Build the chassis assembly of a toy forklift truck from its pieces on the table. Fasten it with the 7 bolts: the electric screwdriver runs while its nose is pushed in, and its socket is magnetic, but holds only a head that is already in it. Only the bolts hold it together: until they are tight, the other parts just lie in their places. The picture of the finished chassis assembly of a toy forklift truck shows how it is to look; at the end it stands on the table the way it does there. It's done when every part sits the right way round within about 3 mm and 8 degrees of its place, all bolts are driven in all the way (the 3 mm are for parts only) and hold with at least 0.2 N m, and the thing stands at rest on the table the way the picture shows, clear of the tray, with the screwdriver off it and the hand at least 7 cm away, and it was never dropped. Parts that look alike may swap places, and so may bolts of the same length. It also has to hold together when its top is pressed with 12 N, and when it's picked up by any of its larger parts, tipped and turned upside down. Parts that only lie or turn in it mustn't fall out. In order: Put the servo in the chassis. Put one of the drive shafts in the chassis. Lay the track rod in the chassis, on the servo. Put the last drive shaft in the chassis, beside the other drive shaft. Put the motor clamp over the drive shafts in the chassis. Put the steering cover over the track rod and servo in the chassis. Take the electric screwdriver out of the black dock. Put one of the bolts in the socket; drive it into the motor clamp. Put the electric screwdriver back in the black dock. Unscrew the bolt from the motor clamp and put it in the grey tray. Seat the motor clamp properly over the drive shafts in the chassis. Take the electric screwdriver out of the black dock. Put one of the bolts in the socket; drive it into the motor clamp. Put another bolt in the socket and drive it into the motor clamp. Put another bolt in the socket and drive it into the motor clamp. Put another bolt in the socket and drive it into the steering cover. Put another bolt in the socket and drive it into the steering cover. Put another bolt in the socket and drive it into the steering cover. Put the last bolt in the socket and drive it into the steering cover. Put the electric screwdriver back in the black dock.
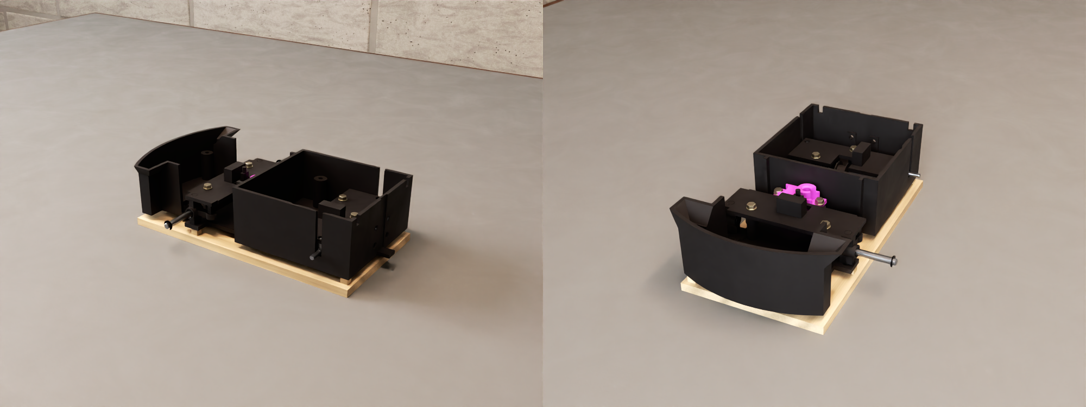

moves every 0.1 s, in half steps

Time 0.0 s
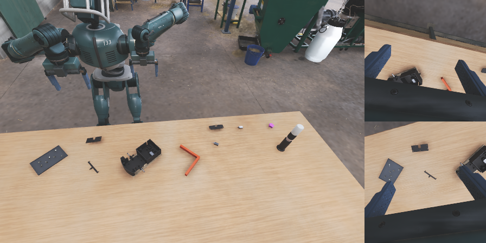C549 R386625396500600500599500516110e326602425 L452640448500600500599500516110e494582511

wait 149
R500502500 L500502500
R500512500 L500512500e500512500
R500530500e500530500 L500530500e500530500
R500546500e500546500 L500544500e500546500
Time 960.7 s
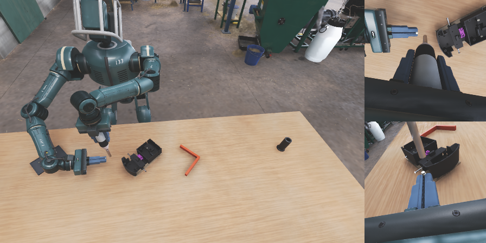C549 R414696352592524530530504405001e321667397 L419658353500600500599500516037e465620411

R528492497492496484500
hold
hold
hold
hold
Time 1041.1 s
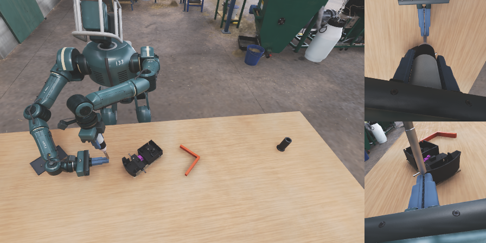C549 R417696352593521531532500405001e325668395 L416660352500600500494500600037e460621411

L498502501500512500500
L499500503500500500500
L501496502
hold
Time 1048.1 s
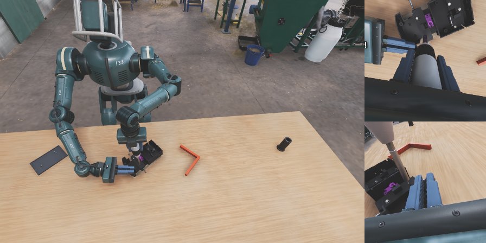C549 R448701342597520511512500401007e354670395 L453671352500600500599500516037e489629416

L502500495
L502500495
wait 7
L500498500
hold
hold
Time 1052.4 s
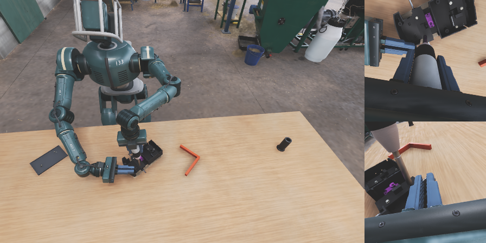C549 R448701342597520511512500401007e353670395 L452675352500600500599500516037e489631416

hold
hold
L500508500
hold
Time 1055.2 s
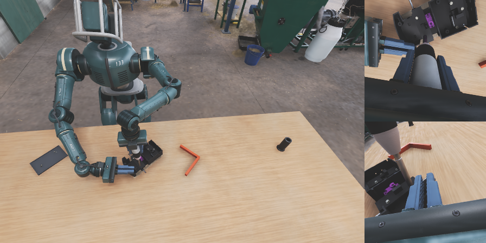C549 R448701342597520511512500401007e353670395 L452675352500600500599500516037e489633416

hold
hold
L500508500
hold
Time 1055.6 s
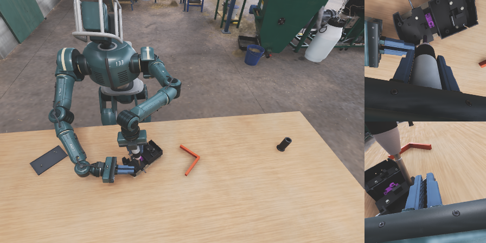C549 R448701342597520511512500401007e353670395 L452675352500600500599500516037e489633416

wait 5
L500506500
L500502500
L500500500
L500498500
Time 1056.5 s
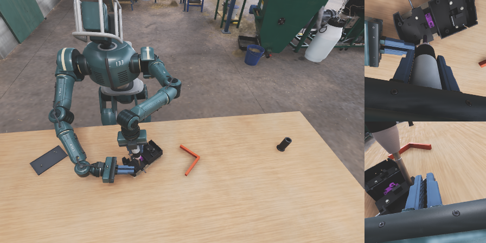C549 R448701342597520511512500401007e353670395 L452675352500600500599500516037e489633416

L500498500
L500494500
L500492500
L500490500
L500488500
hold
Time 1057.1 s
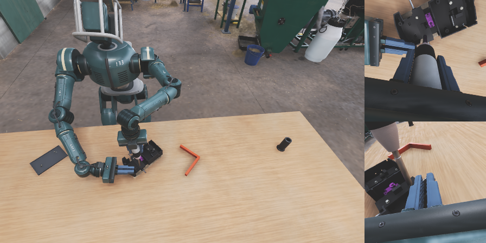C549 R448701342597520511512500401007e353670395 L453674351500600500599500516037e489633416

hold
hold
hold
hold
L501494502
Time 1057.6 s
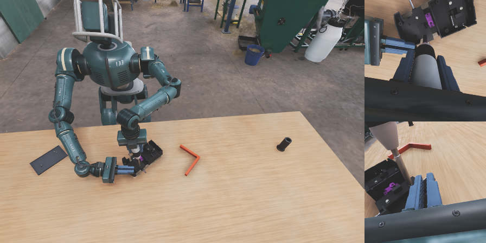C549 R448701342597520511512500401007e353670395 L453674351500600500599500516037e489632416

L499488503
L500484500
L500484500
L500488500
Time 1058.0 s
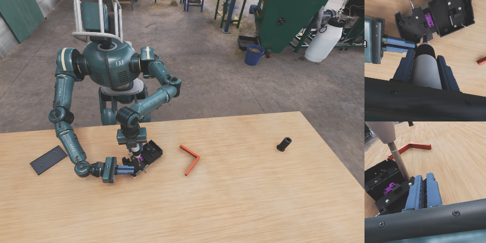C549 R448701342597520511512500401007e353670395 L453671352500600500599500516037e489631416

hold
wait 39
R497498499 L500494500
R486490498 L500482500
R470480498501500502500 L498464501
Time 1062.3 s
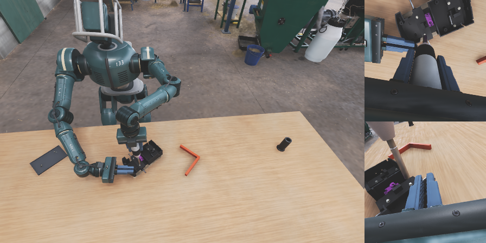C549 R447700341597520511512500401007e351670394 L453670352500600500599500516037e488630416

R446480501507502510500 L496444500
R428486504514504518500 L486438498
R418496506517508525500 L453452500
R419506508519508528500 L422474502
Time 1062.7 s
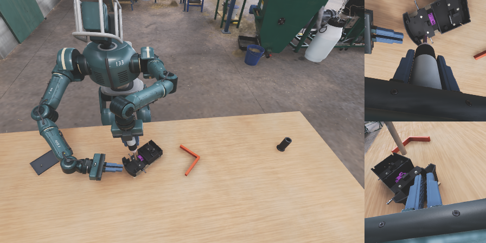C549 R433697342595531510507509401007e333665393 L448659351500600500599500516037e483625415

R420510506520508530500 L405490504
R421510505520510530500e445446502 L403496503
R422508506520512530500 L410498504
R421508509520512530500 L421498505
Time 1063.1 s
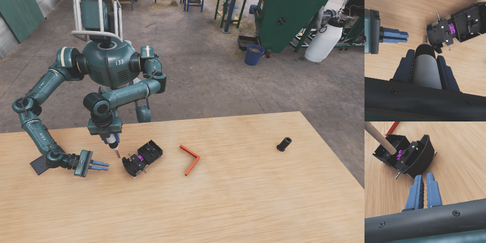C549 R416699343586549509495525403007e320654393 L428657352500600500599500516037e470622411

R421510509520514530500 L444500504
R420508507517516529500 L463498503
R423508508516516530500 L483498502
R420510507516516530500
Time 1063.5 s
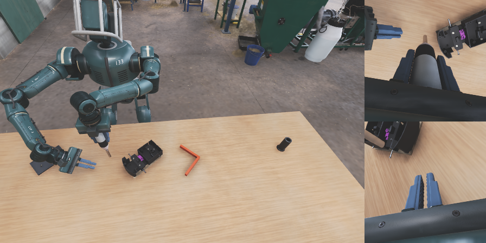C549 R399701345575566507478535409007e310644396 L419658353500600500599500516037e464622410

R418510506516518530500e472454515
R419510508515518528505
R419508508513520529500
R420506506511520530500
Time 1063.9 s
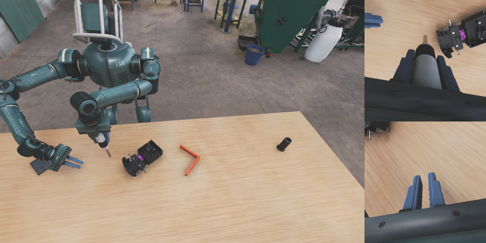C549 R381704347560580505457537418012e304635400 L419658353500600500599500516037e463623411

R418510506511520530500
R417510509510522528500
R417508509508524528500
R417506509508524528500e470490520
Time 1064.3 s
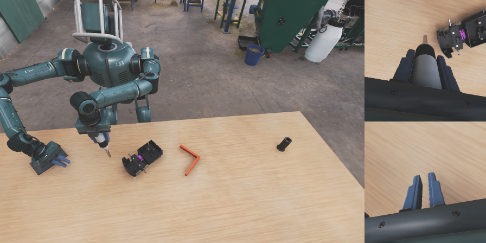C549 R363706349542591503437532429012e299629404 L419658353500600500599500516037e463623411

R419504508507524530503e470500520
R419504508506524529500e472502519
R419504508503524528495e473506521
R418504506501524529500
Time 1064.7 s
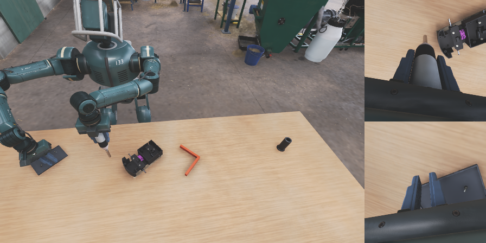C549 R348706350525597501422521442015e292629409 L419658353500600500599500516037e464622410

R419506508501526529500e481502519
R424502506500524527500e480508517
R439504504499518521500
R457502504500514513500
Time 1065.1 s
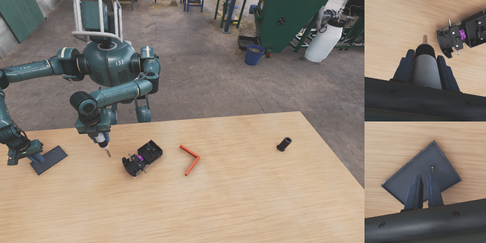C549 R331707352506600499410505457009e288630413 L419658353500600500599500516037e464623410

R479502502500508509500
hold
hold
hold
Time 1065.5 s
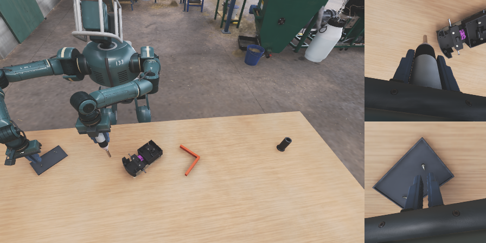C549 R327708352500600499408500462009e288630413 L419658353500600500599500516037e464623410

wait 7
R500506500
R501520502
R501530502
R500532500
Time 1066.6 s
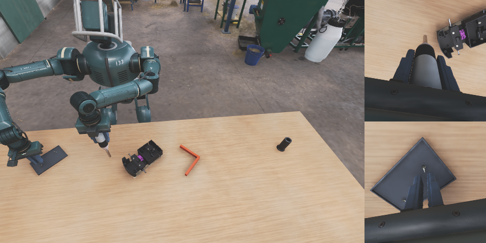C549 R327711352500600499408500462009e288632412 L419658353500600500599500516037e464623410

R497530499
R497522499
R500512500
hold
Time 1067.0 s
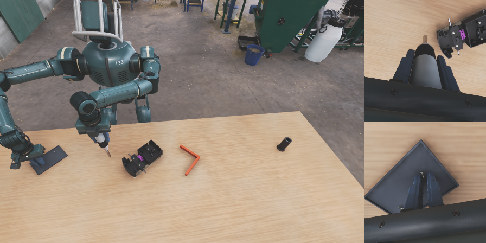C549 R327716352500600499408500462009e289633411 L419658353500600500599500516037e464623410

R500502500
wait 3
R500502500502500499491
hold
hold
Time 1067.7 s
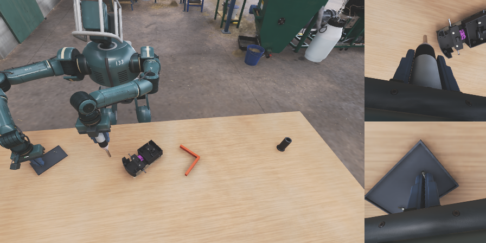C549 R326716352501600500408500462002e289633411 L419658353500600500599500516037e464623410

hold
R501502502
hold
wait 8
R504492503499500498500
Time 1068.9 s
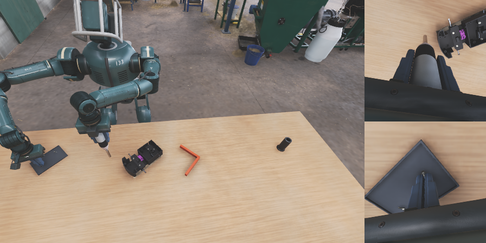C549 R327716352501600500408501462001e289633411 L419658353500600500599500516037e464623410

R508478503500496496500
R522474500502488490500
R543482500504480482500
R556488500506476477500
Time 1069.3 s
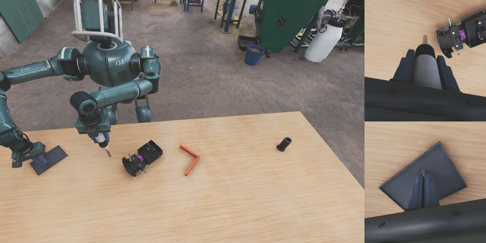C549 R333712352510599502413510452001e289633411 L419658353500600500599500516037e464623410

R560490498505474475500
R561492500503472476500
R559492501501474477500
R557490502501474475500e512506489
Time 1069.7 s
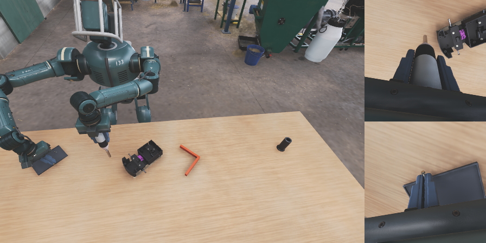C549 R346710352527596508427526436001e291636408 L419658353500600500599500516037e464623410

R557490502500474473500
R557492502500476473500
R559494501498476474500
R558492499495476473500
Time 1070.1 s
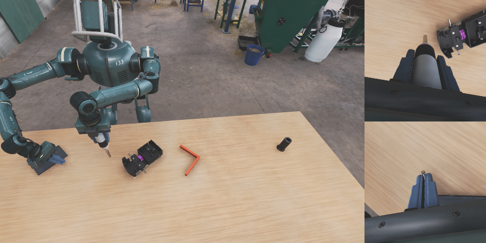C549 R359708352543589514447537424001e295639406 L419658353500600500599500516037e464623410

R556492500494476471500
R556490500494478471500
R555490498494478471500
R554488499494478471500
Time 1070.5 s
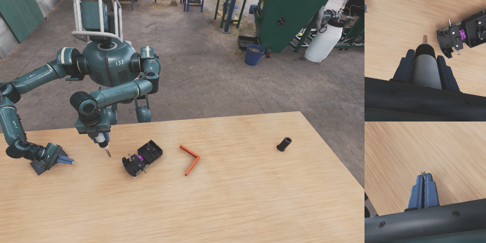C549 R370706352557580518467542416001e298644403 L419658353500600500599500516037e464623410

R555490501492480472500
R556490500490480472500
R556490500490482472500
R556490500489482470500
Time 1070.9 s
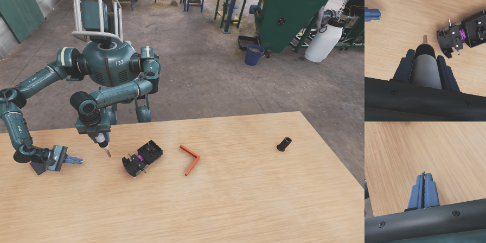C549 R383703352571567523492540409001e303650400 L419658353500600500599500516037e464623410

R555488501489482470500e524522490
R555488501489484470500
R554490499487486471500
R552490500487486471500
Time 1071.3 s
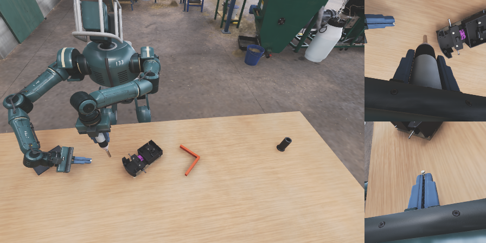C549 R395701352581552527511531406001e308655398 L419658353500600500599500516037e464623410

R553490502486488469500
R553490502484488470500
R552488500484490470500
R553488502484490470500
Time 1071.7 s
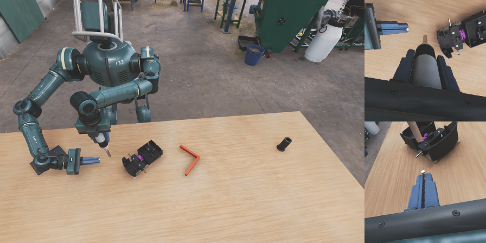C549 R406699352589536529525516404001e315663397 L419658353500600500599500516037e464623410

R553490502483492468500
R547488500485492472500
R540490499488494477500
R527494500493496486500
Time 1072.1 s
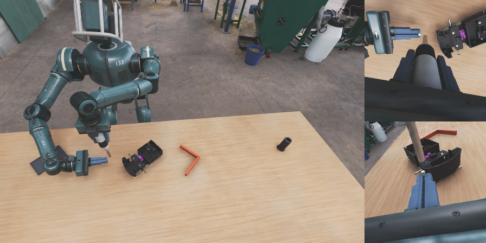C549 R416697352593521531532501405001e324669396 L419658353500600500599500516037e464623410

hold
R500498500
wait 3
R500500500
hold
hold
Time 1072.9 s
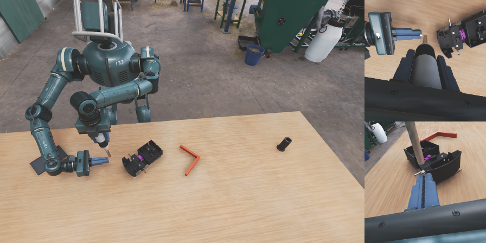C549 R416696352593521532532500405001e325670396 L419658353500600500599500516037e464623410

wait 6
L493498499
L485502497
L484504495
L491506496
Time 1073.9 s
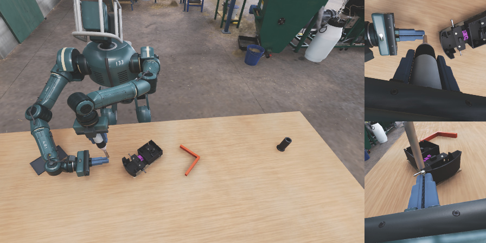C549 R416696352593521532532500405001e325670396 L417659352500600500599500516037e461623410

L497506499
L498506501
L498504501500470500500
L498500501500428500500
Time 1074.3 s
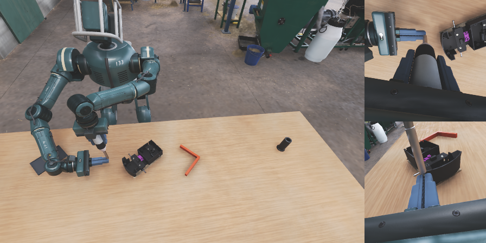C549 R416697352593521532532500405001e325670396 L416660352500600500597500524037e461624410

R500498500 L498498501500404500500
L497498499500400500500
L499498498500398500500
L499498498500396500500
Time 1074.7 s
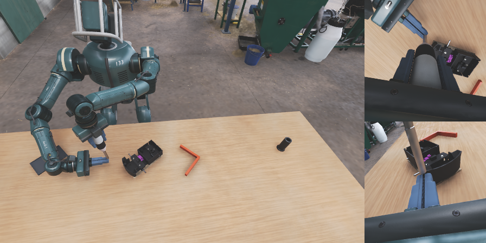C549 R416697352593521532532500405001e325670396 L416660352500600500563500577037e460623410

L500498500500398500500
L500498500500400500500
L500500500500440500500
L500502500500494500500
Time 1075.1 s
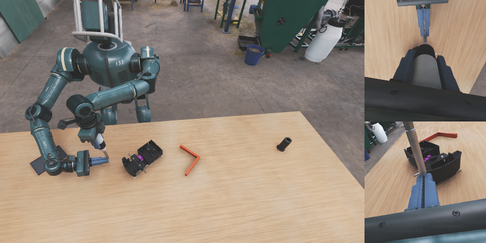C549 R416696352593521532532500405001e325670396 L416660351500600500494500600037e460623410

L501502502500514500500
L501500502500504500500
L500496500
L500494500
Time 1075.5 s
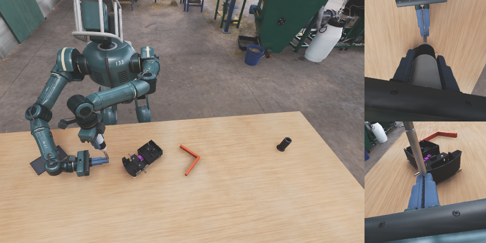C549 R417696352593521532532500405001e325670396 L416661352500600500499500600037e460623410

L498494501
hold
hold
hold
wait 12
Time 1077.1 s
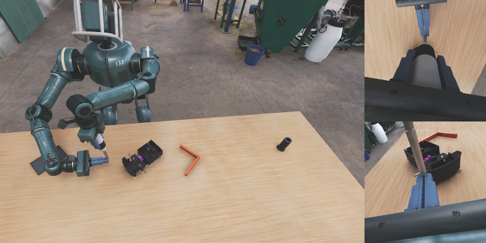C549 R416696352593520532532500405001e325670396 L416660352500600500499500600037e460623410

R500502500500500500514
R500502500500500500507
hold
hold
L501494502
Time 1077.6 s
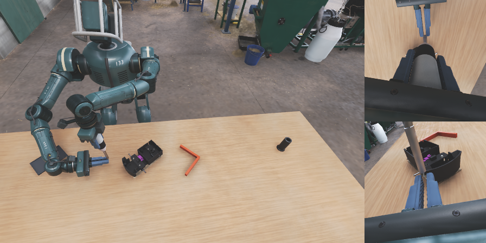C549 R416697352593520532532500405007e325670396 L416660352500600500499500600037e460623410

L503480501500502500500
R505498502 L508474503500508500500
R518500504498500501500 L517480507500522500500
R534504505497500504500 L526492511500532500500
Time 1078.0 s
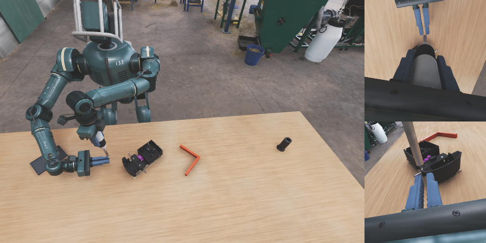C549 R418697352593521531532500405007e326670396 L418657352500600500507500600037e461621411

R553506506497500508500 L531496513500536500500
R567508508497502511500 L531498513502538499500
R577508514497500511500e548484489 L531498513502538499500
R583510516497500511500 L530498514500536500500
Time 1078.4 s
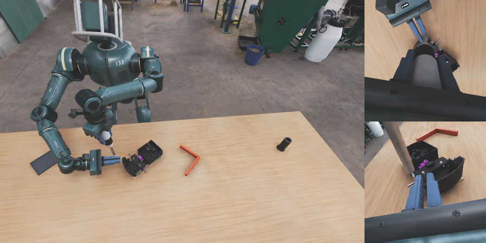C549 R432698354591528531532500405007e335668394 L424656355500600501534499594037e469622412

R583510516495502512500 L530496514500536500500
R574512513495502512500 L530496514500536500500e535492511
R559510510497500508500 L529498512500538500500
R539508507498500505500 L531498511500538500500e533492512
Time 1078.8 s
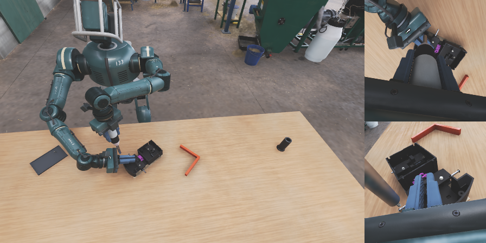C549 R448701357589535530532500405007e347666393 L431656358500600500559500581037e477621414

R519512502 L530496514500536500500
R504512500 L530494514500536500500
R501508502 L530498514500536500500
L529500512500536500500
